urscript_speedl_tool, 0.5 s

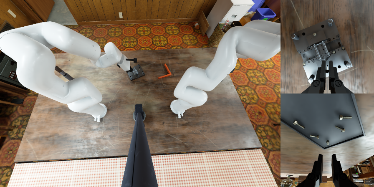R 708 723 423, 7 87 -49, 99 1 16, 18. L -88 696 500, 42 91 2, 5 0 -100, 6. Camera 782, 0 93 36, 100 0 0

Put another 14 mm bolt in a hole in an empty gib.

speedl(in_tool([0.010, 0.002, 0.018, -0.01, 0.00, 0.01]), a=5) # right
rq_move(229) # right
speedl(in_tool([-0.006, 0.000, 0.014, 0.00, 0.00, 0.00]), a=5) # left
rq_move(254) # left
